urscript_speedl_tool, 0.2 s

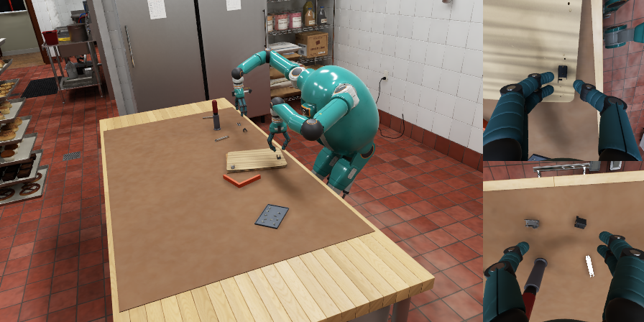R -65 782 2263, 0 100 0, 34 0 -94, 109, tips 0 -64 146, 12 62 147, -12 62 147. L 132 833 1787, 0 100 0, 100 0 7, 29, tips 0 24 145, 12 -22 146, -12 -23 146. Base. Camera 1669, -3 45 89, 100 7 0

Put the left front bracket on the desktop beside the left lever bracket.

speedl(in_tool([0.011, -0.050, 0.025, 0.00, 0.00, 0.00]), a=5) # right
rq_move(68) # right
set_thumb([0.000, 0.021, 0.002]) # right
set_index([0.000, -0.044, 0.003]) # right
set_middle([0.000, -0.044, 0.003]) # right
speedl(in_tool([0.000, 0.000, 0.000, 0.00, 0.00, 0.00]), a=5) # left
rq_move(196) # left
set_thumb([0.000, 0.000, 0.000]) # left
set_index([0.000, 0.000, 0.000]) # left
set_middle([0.000, 0.000, 0.000]) # left
set_base([0.000, 0.000, 0.00])
